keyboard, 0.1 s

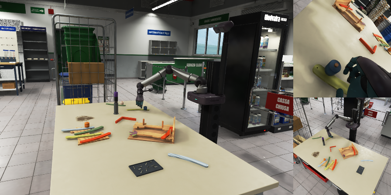R -37 552 1973, 1 100 -1, 2 -1 -100, 23, tips 17 20 106, 17 73 108, 6 44 74, -10 40 66, -21 39 60. Base. Camera 573, 1 22 98, 100 -3 0

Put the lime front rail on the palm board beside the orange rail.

-
